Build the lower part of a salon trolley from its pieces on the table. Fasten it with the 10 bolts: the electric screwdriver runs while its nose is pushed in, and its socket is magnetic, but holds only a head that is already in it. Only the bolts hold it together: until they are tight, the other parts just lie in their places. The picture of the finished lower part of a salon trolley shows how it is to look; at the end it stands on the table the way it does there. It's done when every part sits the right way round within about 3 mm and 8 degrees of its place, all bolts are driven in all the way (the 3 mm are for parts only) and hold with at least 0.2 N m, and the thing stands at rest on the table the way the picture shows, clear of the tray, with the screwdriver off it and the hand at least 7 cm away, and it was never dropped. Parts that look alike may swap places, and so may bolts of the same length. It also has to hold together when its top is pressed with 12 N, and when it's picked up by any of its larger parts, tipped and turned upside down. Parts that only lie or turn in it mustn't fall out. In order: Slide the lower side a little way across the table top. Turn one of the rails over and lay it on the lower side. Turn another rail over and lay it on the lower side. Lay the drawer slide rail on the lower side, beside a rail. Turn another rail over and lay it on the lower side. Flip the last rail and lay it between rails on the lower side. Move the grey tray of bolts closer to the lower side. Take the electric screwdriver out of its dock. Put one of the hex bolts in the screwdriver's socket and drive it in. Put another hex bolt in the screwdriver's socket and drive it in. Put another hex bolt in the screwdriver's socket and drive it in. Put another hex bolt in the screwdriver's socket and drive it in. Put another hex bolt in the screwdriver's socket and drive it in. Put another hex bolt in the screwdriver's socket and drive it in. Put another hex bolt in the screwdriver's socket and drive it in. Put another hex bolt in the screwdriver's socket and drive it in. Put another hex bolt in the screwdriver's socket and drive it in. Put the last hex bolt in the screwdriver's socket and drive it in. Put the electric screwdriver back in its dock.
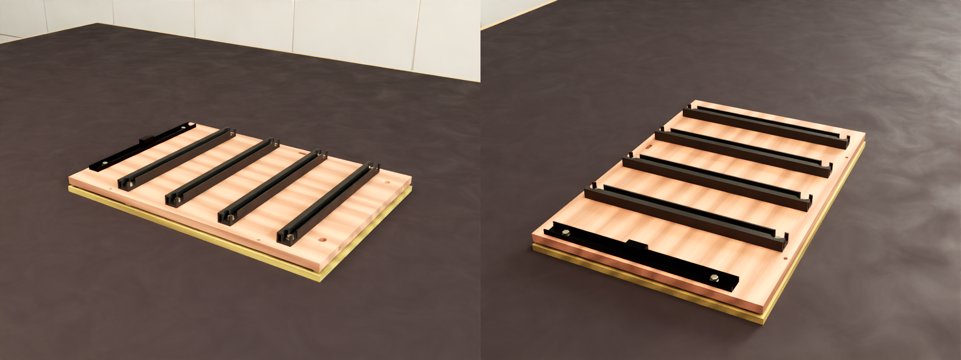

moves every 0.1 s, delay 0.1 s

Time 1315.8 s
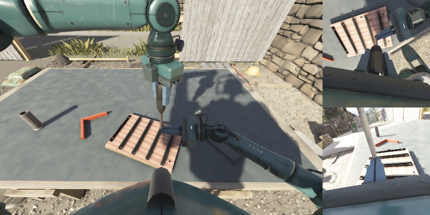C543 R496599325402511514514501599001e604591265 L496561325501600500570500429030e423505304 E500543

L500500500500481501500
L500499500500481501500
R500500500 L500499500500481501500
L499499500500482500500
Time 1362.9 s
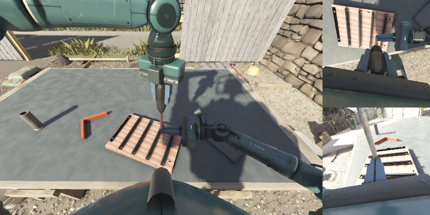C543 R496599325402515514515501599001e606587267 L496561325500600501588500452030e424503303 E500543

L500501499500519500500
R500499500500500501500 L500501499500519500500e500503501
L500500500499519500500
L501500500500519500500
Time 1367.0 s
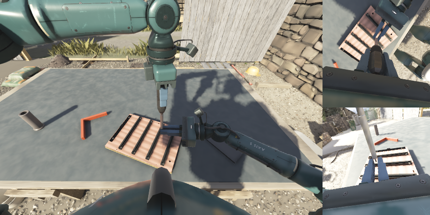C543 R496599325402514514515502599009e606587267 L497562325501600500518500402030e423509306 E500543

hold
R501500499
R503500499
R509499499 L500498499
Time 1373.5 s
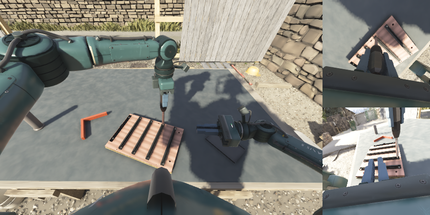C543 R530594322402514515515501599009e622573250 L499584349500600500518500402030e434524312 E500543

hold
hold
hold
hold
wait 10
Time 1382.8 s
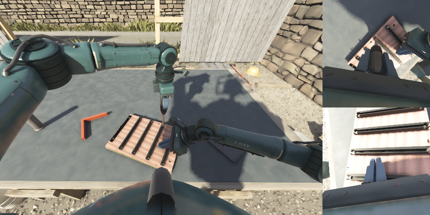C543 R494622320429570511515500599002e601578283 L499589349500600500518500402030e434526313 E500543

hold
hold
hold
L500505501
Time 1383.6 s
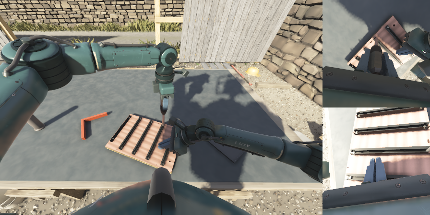C543 R494622320429570511515500599002e601578283 L499589349500600500519500402030e434526313 E500543

hold
hold
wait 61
L500504500
L500503500
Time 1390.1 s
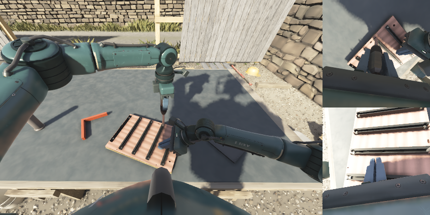C543 R494622320429570511515500599002e601578283 L499589349500600500518500402030e434526313 E500543

L500500500
L500494500
L498488501
L493479501
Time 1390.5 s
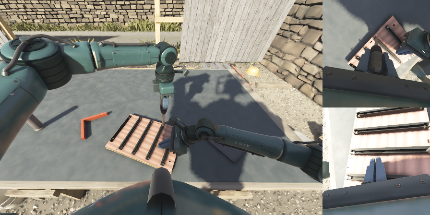C543 R494622319429570511515500599002e601578283 L499588349500600500518500402030e434525312 E500543

R501505499 L485476501
R501501499 L474479500e478486494
R502496499499500499531 L464482500
R507488499499500497500 L457484501
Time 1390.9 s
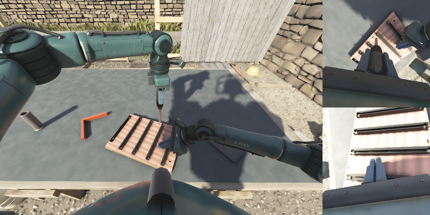C543 R494621319430571511515500599002e601578283 L491579349500600500518500402030e425520310 E500543

R515481500500500495500 L454486501
R528481500499500492500 L452487500e462494486
R539482500498500489500 L451487500
R546483500498500487500 L452487500
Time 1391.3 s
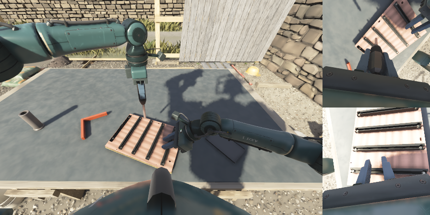C543 R501615319435575510515500599030e605573283 L474574349500600500518500402030e413518306 E500543

R550484500498500486500 L452489500e467498482
R553486500498500485500 L452489500
R553486500497499485500 L452488499
R553485499497499484500 L450488500
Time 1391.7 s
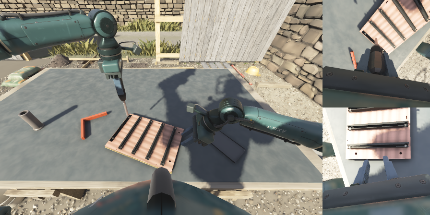C543 R524607319453588508515500599033e616560277 L452568349500600500518500402030e396518297 E500543

R553485500497500484500 L450488500e474499479
R553485500498500485500 L451487500
R553485500498500485500 L452487500
R553485500497500484500 L452489501
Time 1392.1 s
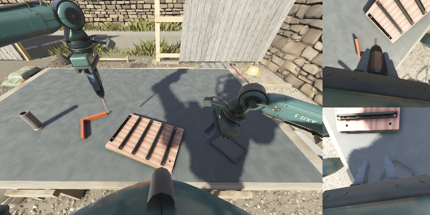C543 R543602319470595505515500599033e620554273 L433564349500600500518500402030e388518290 E500543

R552484500497500484500 L451489501e483501482
R547485500498500486500 L452488500
R541487499498500488500 L452487500
R530491499498500491500 L451488500
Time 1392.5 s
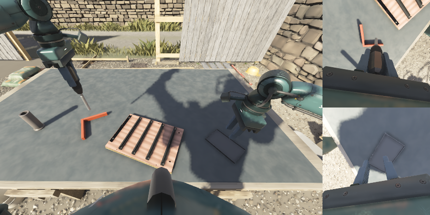C543 R564596319491600502515500599033e624548267 L413560349501600500518499402030e381519283 E500543

R519494500499500494500 L451488501501500500500e492499488
R509497500 L455489500
R503499500 L462491499
L473493500
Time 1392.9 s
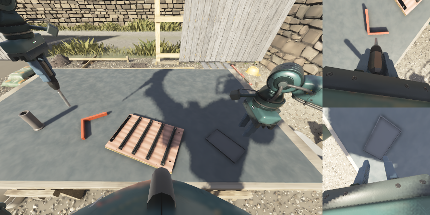C543 R573592319500600500515500599033e625546265 L391554349501600500518500402030e377519278 E500543

L484495500
L493497500
hold
hold
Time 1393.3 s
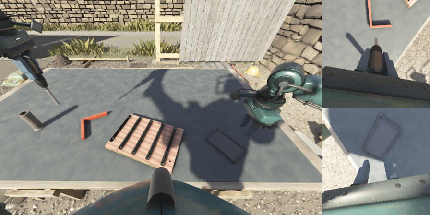C543 R573592319500600500515500599033e625546265 L385553349501600500518500402030e377519278 E500543

hold
hold
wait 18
B500502500
B500506500
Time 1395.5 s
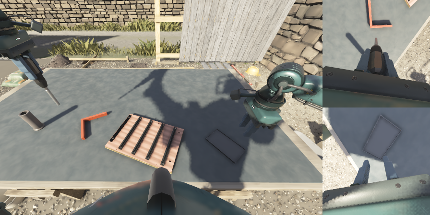C543 R573592319500600500515500599033e625546265 L385553349500600500518500402030e376519278 E500543

B500512500
B500518500
B500523500
B500527500
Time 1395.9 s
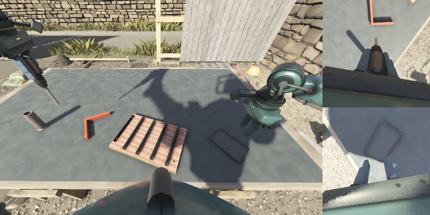C543 R573592319500600500515500599033e625546265 L385553349500600500518500402030e377519278 E500543

B500531500
B500534500
B500537500
B500538500
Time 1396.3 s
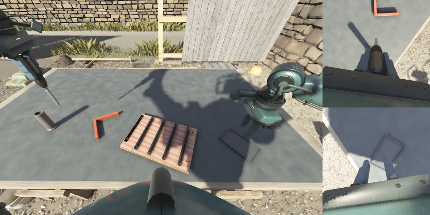C543 R573592319500600500515500599033e625546265 L385553349501600500518500402030e377519278 E500543

B500538500
B500537500
B500535500
B500533500
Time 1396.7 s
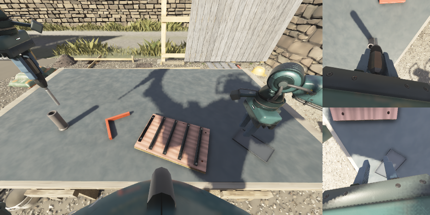C543 R573592319500600500515500599033e625546265 L385553349501600500518500402030e377519278 E500543

B501529500
B501526500
L500499500 B500521500
B500516500
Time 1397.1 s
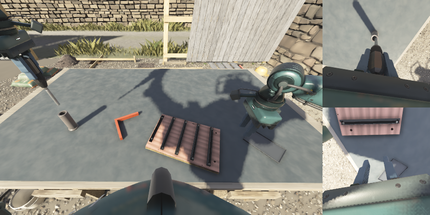C543 R573592319500600500515500599033e625546265 L385553349501600500518500402030e377519278 E500543

B500510500
hold
hold
hold
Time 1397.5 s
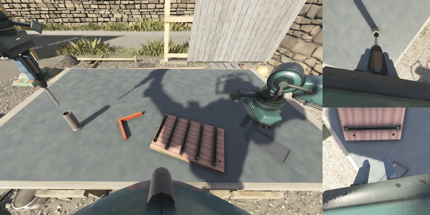C543 R573592319500600500515500599033e625546265 L385553349501600500518500402030e377519278 E500543

hold
hold
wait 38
L500501500
L501504500
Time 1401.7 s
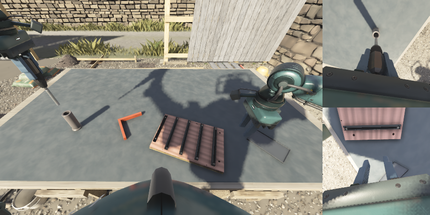C543 R573592319500600500515500599033e625546265 L385553349501600500518500402030e377519278 E500543

L501510500
L501516501
L501524502
L502530501
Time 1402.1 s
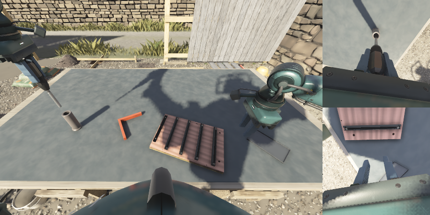C543 R573592319500600500515500599033e625546265 L385557350500600500519500402030e376521277 E500543

L501533500
L500535500
L500535500
L500536500e497509498
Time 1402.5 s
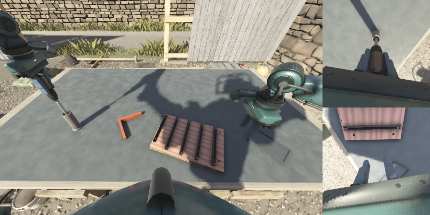C543 R573592319500600500515500599033e625546265 L386571350501600500518500402030e374526277 E500543

L500533500
L500529499
L500524499
L500517500
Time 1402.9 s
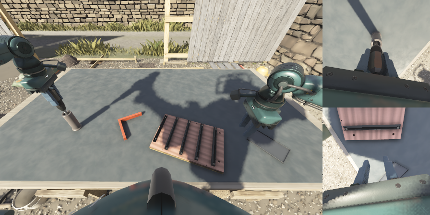C543 R573592319500600500515500599033e625546265 L386587350500600500518500402030e373532276 E500543

L500511500
L500507500
L500505500
L500503500
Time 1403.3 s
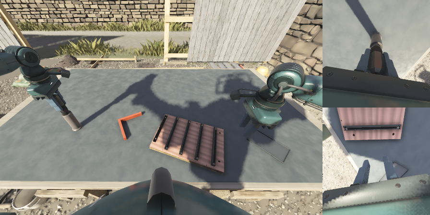C543 R573592319500600500515500599033e625546265 L386592350501600500518500402030e373533276 E500543

L499502500
L499501500
hold
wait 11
L499501500500500500528
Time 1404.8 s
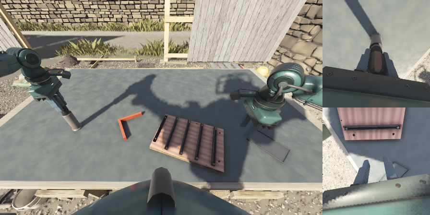C543 R573592319500600500515500599033e625546265 L386592350501600500518500402030e372533276 E500543

hold
hold
hold
hold
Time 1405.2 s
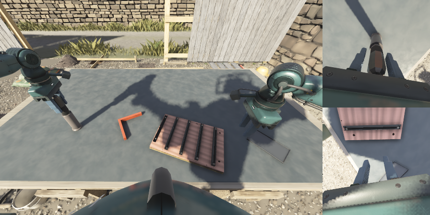C543 R573592319500600500515500599033e625546265 L386592350501600500518500402052e373533276 E500543

hold
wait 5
L500498500
L500493500
L500486500
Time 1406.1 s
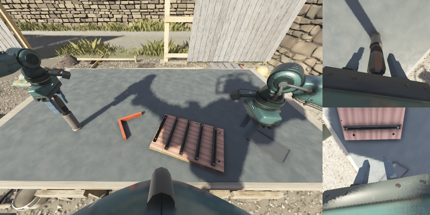C543 R573592319500600500515500599033e625546265 L386592350501600500518500402058e373533276 E500543

L499478500
L499471500
L500466500e502486501
L501464500
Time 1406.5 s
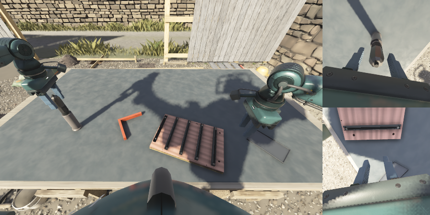C543 R573592319500600500515500599033e625546265 L385584350501600500518500402058e373531276 E500543

L500464500
L500469500
L500474500
L500481501
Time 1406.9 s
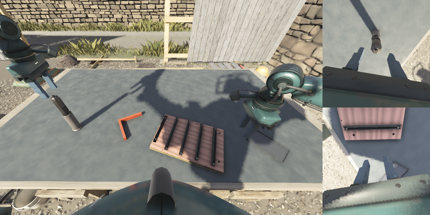C543 R573593319500600500515500599033e625546265 L385570350501600500518500402058e374526276 E500543

L500489501
L500495500
hold
hold
